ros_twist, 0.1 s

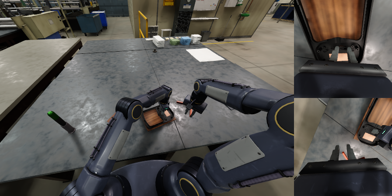R 362 -331 172, 1 0 -100, 77 64 1, 24. L 505 -210 29, -1 0 -100, 99 12 -1, 28. Base. Head -9 46. Camera 52 -15 685, 68 -11 -72, -16 -99 0

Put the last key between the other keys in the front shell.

right_twist: {linear: {x: 0.000, y: 0.000, z: 0.000}, angular: {x: 0.00, y: 0.00, z: 0.00}}
right_gripper: {position: 0.024}
left_twist: {linear: {x: 0.002, y: 0.002, z: -0.010}, angular: {x: 0.00, y: 0.00, z: 0.00}}
left_gripper: {position: 0.023}
cmd_vel: {linear: {x: 0.000, y: 0.000}, angular: {z: 0.00}}
head: {pan: 0.00, tilt: 0.00}
